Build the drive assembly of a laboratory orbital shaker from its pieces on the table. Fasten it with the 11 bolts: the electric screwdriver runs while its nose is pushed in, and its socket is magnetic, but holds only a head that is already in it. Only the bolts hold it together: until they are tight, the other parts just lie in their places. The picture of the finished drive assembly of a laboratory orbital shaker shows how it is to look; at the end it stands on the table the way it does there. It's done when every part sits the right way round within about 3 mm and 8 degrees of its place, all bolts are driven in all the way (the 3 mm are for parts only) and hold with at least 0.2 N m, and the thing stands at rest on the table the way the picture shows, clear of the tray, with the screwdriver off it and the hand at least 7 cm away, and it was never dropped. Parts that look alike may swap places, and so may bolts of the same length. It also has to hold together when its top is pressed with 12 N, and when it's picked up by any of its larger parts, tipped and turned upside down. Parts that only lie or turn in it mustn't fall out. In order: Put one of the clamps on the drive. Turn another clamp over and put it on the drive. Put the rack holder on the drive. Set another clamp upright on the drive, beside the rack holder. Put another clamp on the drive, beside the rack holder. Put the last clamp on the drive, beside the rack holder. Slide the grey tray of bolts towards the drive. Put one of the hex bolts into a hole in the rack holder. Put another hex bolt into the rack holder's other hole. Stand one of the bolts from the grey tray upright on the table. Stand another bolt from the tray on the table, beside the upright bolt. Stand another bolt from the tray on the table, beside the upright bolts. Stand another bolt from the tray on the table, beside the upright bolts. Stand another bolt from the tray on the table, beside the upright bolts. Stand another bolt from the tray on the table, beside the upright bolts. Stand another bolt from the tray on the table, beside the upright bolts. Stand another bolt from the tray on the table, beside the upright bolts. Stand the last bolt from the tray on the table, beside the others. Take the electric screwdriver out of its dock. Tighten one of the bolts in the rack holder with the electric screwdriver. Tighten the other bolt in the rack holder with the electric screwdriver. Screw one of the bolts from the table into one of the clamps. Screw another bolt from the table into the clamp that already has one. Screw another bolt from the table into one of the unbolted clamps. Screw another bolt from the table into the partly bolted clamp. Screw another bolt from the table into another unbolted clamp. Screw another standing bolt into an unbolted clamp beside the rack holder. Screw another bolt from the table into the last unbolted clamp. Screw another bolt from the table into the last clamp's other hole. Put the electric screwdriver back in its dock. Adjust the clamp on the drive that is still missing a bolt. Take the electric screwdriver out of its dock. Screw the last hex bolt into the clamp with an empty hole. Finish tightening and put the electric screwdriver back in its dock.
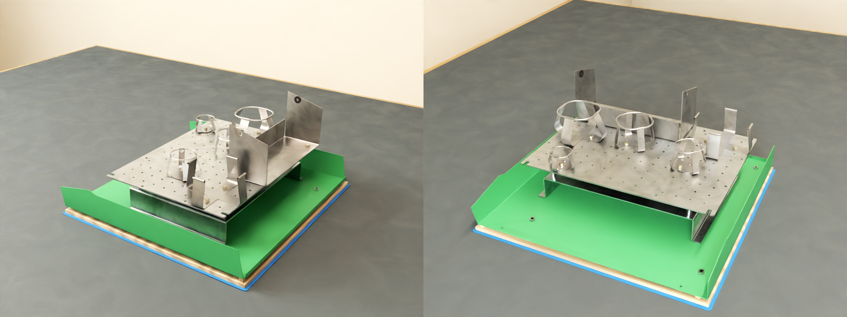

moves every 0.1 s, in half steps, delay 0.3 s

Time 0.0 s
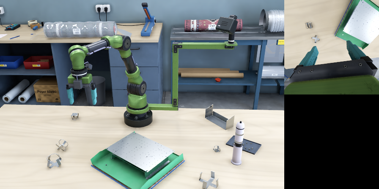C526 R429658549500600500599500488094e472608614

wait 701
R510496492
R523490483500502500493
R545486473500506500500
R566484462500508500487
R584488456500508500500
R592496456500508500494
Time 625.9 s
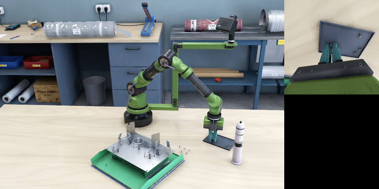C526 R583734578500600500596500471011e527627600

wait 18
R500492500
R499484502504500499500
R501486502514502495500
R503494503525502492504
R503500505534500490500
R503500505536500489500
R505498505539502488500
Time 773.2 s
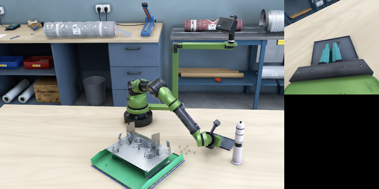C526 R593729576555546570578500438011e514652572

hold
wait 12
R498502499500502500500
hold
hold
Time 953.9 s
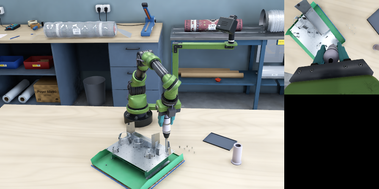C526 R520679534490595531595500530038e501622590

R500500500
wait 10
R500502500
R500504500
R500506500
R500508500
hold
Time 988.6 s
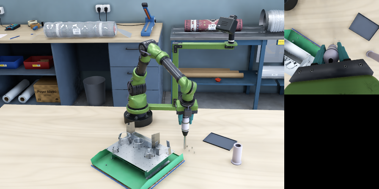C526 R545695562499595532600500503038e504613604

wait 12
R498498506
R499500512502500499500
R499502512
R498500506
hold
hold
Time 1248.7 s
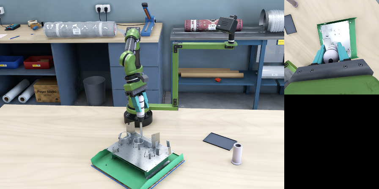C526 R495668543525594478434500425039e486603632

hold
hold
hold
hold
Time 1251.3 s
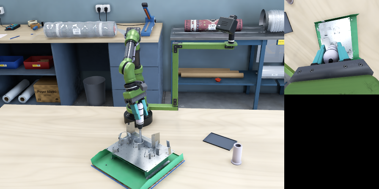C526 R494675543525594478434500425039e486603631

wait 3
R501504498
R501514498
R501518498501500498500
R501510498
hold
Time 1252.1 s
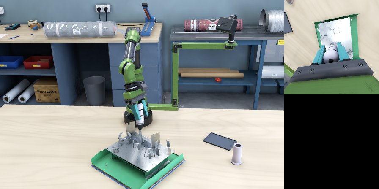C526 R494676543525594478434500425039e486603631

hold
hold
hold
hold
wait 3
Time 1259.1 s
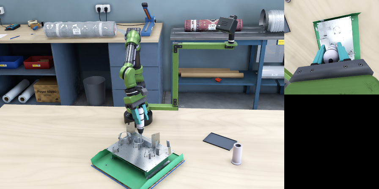C526 R495681543525594477434500425039e487603630

hold
R500508500
hold
hold
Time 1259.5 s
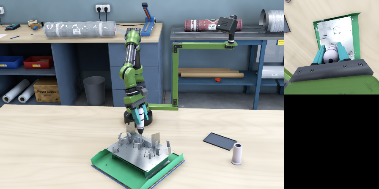C526 R495681543525594477434500425039e487603630

hold
hold
hold
hold
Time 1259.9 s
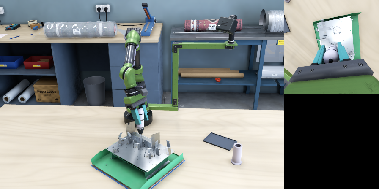C526 R495681543525594477434500425039e487603630

hold
hold
hold
hold
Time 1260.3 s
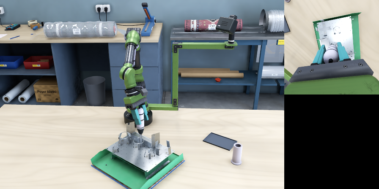C526 R495682543525594477434500425039e487603630

hold
hold
hold
hold
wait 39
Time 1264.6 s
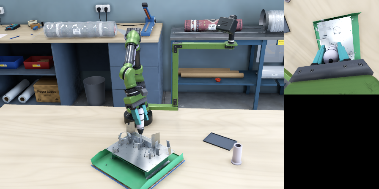C526 R495682543525594477434500425039e487603630

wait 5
R500500500
R500492500
R498486501500498500500
R493482504500496500500
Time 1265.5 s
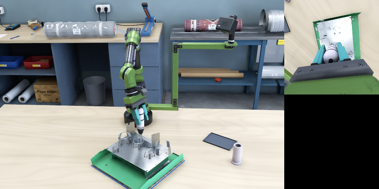C526 R495682543525594477434500425039e487603630

R484478506502492501500
R477480508502488501500
R477482508500488500500
R481484507500490500500
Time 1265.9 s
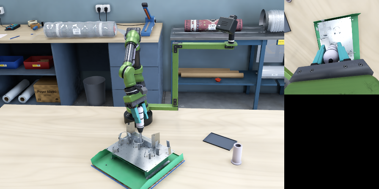C526 R494679543526594477435500424039e486603631

R488490505
hold
R498498499
hold
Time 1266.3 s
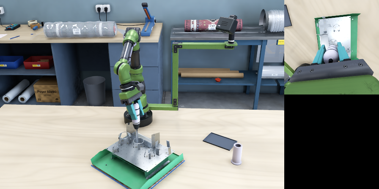C526 R490676545527594480441500419039e486603631

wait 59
R501502498
R501510490
R500516485
R499518487
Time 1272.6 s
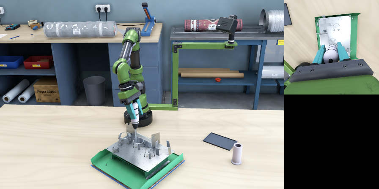C526 R489675545527594481442500419039e486603631

R500514494
hold
hold
hold
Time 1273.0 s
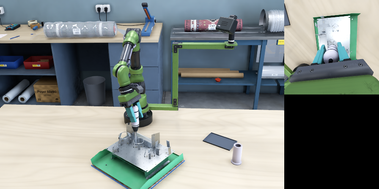C526 R489679543527594481442500419039e486603628

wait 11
R498498499
hold
hold
hold
hold
hold
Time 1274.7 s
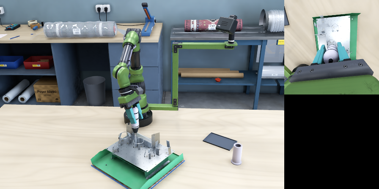C526 R489680543527594481442500419039e487604627

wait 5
R500502500
R500504500
R499504502
R499502502
hold
hold
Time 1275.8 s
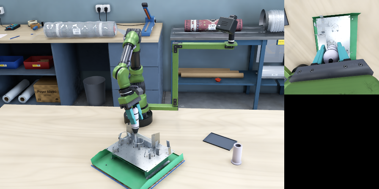C526 R489680543527594481442500419039e487604627

R500498500
hold
hold
hold
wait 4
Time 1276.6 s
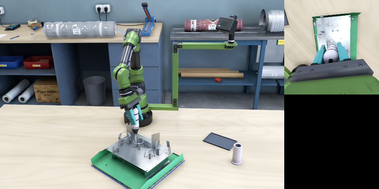C526 R489681543527594481442500419039e487604627

hold
hold
R500500500
R500502500
R500504500
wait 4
R500506500
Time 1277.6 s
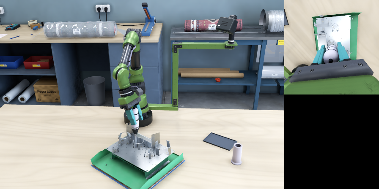C526 R489681543527594481442500419039e487604627

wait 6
R500506500
hold
hold
hold
R500506500
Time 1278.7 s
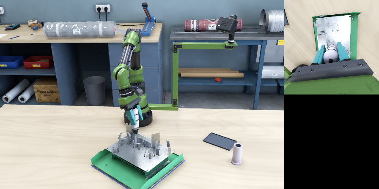C526 R489681543527594481442500419039e487604627

hold
hold
R499506502
hold
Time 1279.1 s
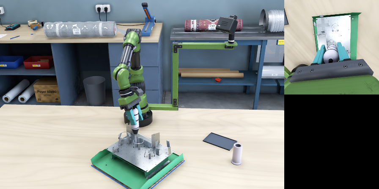C526 R489681543527594481442500419039e487604626

hold
R500506500
hold
hold
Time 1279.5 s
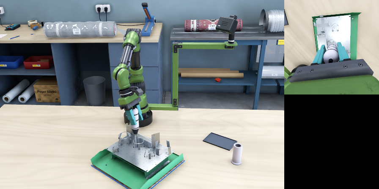C526 R489681543527594480442500419039e487604627

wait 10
Re492500498
hold
hold
hold
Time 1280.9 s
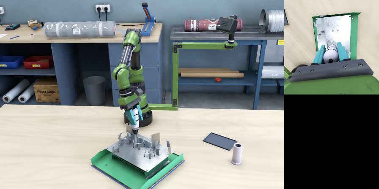C526 R489681543527594481442500419039e487604627

hold
hold
hold
hold
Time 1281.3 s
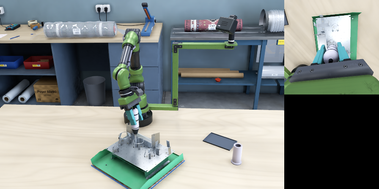C526 R489681543527594481442500419039e486604627

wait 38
R500504500
R500496500
R500484500
R502468501
R501450502
R497446503
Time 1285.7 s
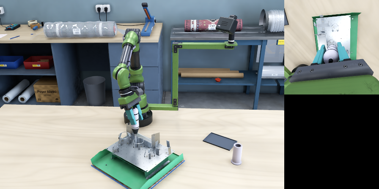C526 R489681543527594481442500419039e486604627

R496450501
R508460492
R526472482
R549484472500502500500
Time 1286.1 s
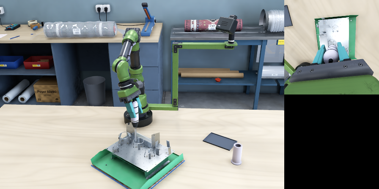C526 R489671543527594481442500419039e486603630

R566490462
R581494460500504500500
R591496460499504498500
R595496463
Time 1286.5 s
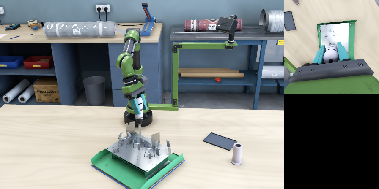C526 R496666539527594481441500419039e486603628

R596498466498502499500
R599498471498504499500
R599500477
R602500484501502498500
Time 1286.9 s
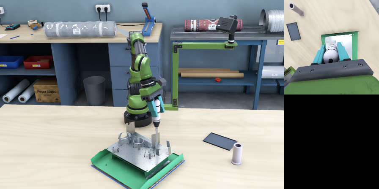C526 R516666530527594480439501420039e490605620

R603500488500502500500
R604498491498504499500
R601498494
R600494498501502498500
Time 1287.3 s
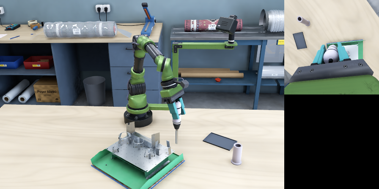C526 R537666526527594479438501422039e496608612

R601492502501502498500
R602494507498504499500
R603498511
R601500517501502498500
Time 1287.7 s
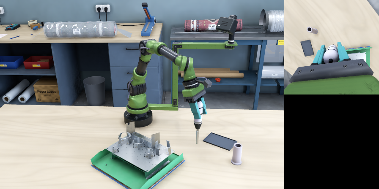C526 R559666524527594479436501423039e505613605

R598500520501502498500
R599500518
R597502518498502499500
R586512519
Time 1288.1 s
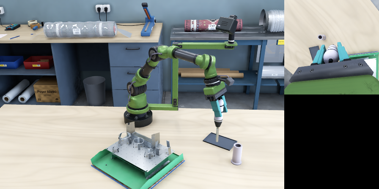C526 R581666527527594478434501425039e516619601

R570522519500502500500
R544526512
R524522504501500502500
R508512500
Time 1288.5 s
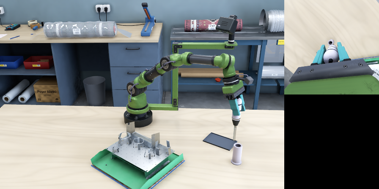C526 R601668531526594477433500426039e530631598

hold
hold
R500496500
hold
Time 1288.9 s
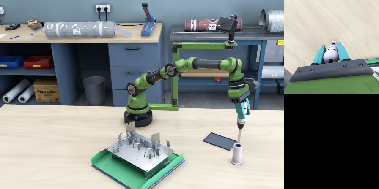C526 R605672532525594477433500426039e536638596

hold
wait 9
R498506499
R498520499
R498536499
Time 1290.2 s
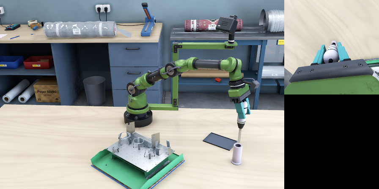C526 R605672532525594477433500426039e536638596

R498556499
R499568498
R498572499
R498562499
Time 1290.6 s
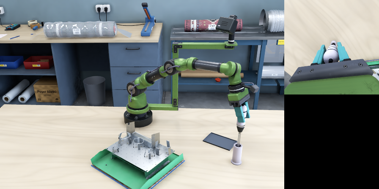C526 R605678532525594477433500426039e534636597

R498548499
R499536502
R499526502
R499514502
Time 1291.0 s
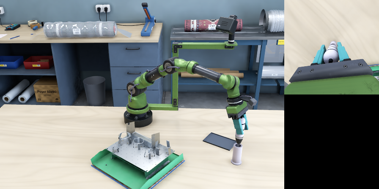C526 R605693532525594477433500426039e533634597

hold
hold
hold
hold
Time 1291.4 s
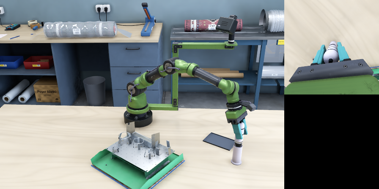C526 R605698532525594477433500426039e534635597

hold
hold
hold
R500502500500500500516
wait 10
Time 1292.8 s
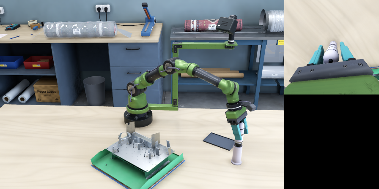C526 R605698532525594477433500426055e534635597

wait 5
R500498500500500500504
R500488500
R500474500
R502450501
R502426499
R501410498
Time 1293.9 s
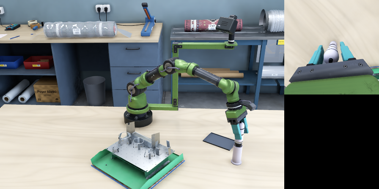C526 R605696532525594477433500426055e534635597

R496406499
R494418500499500498500
R493444502
R496468501499500498500
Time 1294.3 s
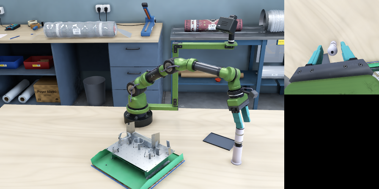C526 R605680532525594477433500426059e534635597

hold
hold
hold
R500500500
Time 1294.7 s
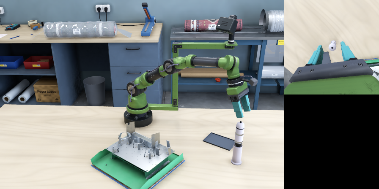C526 R604669532527593476433500426059e534635597

hold
hold
hold
hold
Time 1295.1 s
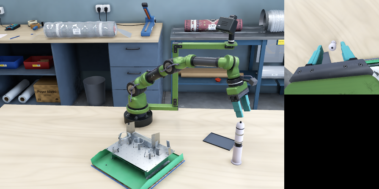C526 R604669532527593476433500426059e534635597

hold
hold
hold
hold
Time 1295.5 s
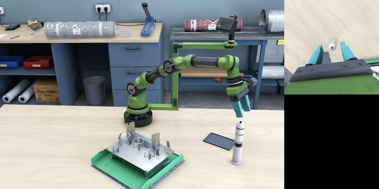C526 R604669532527593476433500426059e534635597

done
